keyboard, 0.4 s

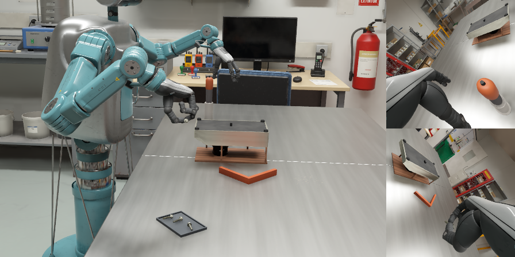R -13 347 1315, 27 95 -15, 87 -17 47, 0, tips 19 39 105, 20 53 107, 6 45 63. L 147 371 2224, 0 100 0, -76 0 65, 96, tips 15 12 123, 21 -106 124, 4 -106 125. Base. Camera 1323, 0 26 96, 100 -2 0

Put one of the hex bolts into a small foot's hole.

R> d5 r6 w44 k3 q15 l4
